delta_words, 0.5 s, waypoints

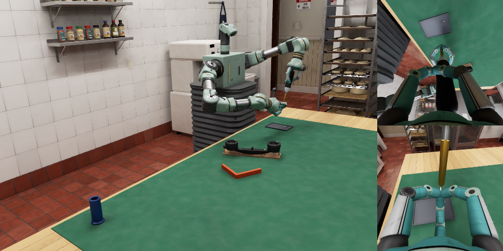R 548 535 1991, 72 34 61, 43 47 -77, 0, tips 0 -6 133, 5 5 133, -7 5 132. L 602 392 2029, -32 93 -20, 86 19 -47, 30, tips 0 -9 137, -6 -17 142, -41 3 143. Base. Camera 671, -1 30 95, 100 5 0

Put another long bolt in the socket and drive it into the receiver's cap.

R up 1t500502498i495497496m504497497 L left 5 up 2 away 3 tipaway 5 ccw 16 tipleft 2 close 15t500492494i479533472m544498484
